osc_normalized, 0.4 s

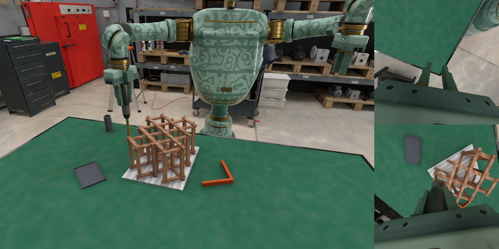R 490 -446 329, 2 2 -100, -85 53 0, 34. L 465 335 446, 0 0 -100, -100 5 0, 26. Base. Camera 1241 -232 628, -88 2 -47, 2 100 2

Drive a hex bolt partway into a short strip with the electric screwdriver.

[0.004, -0.010, 0.001, 0.000, 0.000, 0.000, 0.56, 0.000, 0.000, 0.000, 0.000, 0.000, 0.000, 0.52, 0.000, 0.000, 0.000]
